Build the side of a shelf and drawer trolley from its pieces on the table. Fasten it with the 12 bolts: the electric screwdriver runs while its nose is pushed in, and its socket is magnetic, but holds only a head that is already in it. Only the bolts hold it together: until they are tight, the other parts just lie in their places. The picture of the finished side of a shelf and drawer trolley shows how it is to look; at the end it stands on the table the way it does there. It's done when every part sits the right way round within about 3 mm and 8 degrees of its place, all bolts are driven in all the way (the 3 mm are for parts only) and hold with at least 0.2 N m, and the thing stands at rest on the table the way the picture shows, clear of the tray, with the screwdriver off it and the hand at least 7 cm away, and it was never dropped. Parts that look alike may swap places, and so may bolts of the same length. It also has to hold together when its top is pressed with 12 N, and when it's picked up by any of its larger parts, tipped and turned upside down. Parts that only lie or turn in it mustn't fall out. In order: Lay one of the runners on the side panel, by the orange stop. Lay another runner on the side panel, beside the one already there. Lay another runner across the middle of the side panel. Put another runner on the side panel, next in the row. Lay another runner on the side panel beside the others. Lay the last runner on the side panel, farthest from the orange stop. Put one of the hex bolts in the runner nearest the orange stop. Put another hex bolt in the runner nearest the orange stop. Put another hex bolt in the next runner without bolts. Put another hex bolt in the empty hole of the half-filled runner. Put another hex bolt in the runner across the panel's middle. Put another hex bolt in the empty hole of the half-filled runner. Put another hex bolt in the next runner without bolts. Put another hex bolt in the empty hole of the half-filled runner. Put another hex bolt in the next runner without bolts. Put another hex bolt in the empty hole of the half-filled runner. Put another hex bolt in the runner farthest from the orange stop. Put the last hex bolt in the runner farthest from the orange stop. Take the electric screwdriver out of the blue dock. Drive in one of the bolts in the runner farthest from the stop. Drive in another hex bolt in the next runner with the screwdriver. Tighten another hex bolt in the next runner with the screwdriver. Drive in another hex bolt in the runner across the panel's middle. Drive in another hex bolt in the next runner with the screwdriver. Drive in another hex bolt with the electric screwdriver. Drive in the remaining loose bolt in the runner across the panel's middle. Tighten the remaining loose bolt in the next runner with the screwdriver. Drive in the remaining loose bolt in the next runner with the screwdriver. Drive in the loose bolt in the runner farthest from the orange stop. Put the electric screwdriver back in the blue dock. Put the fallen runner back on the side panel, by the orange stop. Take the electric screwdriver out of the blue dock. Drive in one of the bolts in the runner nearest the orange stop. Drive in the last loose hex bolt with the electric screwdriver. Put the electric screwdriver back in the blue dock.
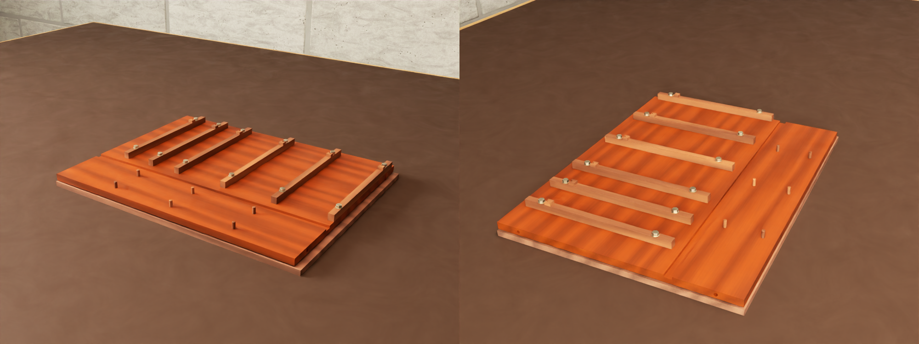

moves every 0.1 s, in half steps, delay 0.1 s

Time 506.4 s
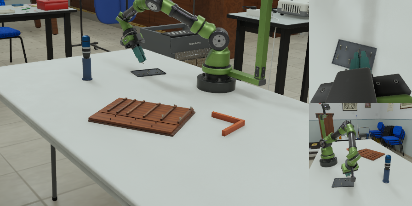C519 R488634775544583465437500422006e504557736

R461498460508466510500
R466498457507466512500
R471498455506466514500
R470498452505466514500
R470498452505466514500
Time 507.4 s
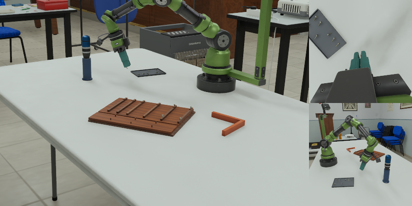C519 R472634751534594498494500400006e511549713

R481498447498466514500
R482498445498466514500
R482496443496466513500
R480496443496466513500
R482498443496466513500
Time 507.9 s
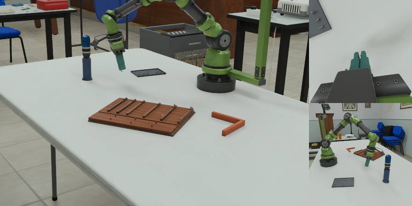C519 R467633736520598506527500404006e518544704

R484500444494466513500
R488502445493464511500e523482498
R487502442492466512500
R489500441492466512500
R494500440491466510500
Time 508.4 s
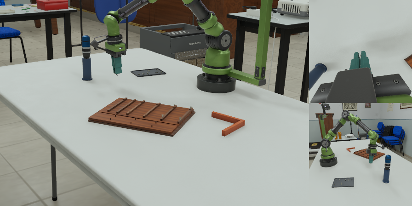C519 R463634721507600504556500417006e525539702

R498500441491466510500
R502500440489466509500
R502498438489466509500
R502498438489466509500
R504500439487466509500
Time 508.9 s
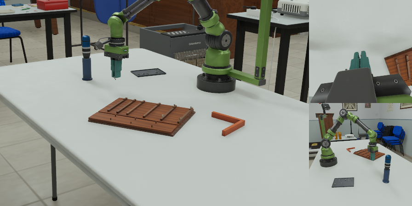C519 R463634704497600496580500440006e530535702

R504502439488466507500
R504502441488466505500
R504498439486466505500
R509498438484466504500
R511500437484466504500
